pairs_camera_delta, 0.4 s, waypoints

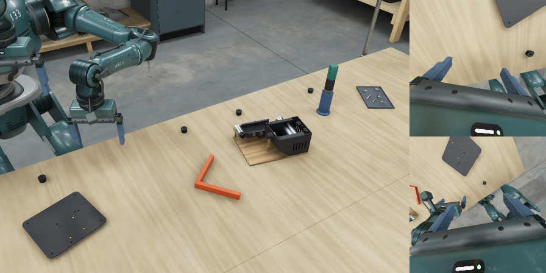R -428 -106 880, 0 78 63, -99 6 -8, 110. L -291 9 1064, 0 78 63, -100 1 -1, 110. Base. Camera 794, 0 -78 -63

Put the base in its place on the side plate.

R: position x=+14 y=+66 z=-6 rotation rx=-0.2 ry=+29.8 rz=+23.6 | L: position x=-32 y=+33 z=-27 | base forward=+0 left=+0 turn_left=+0.0
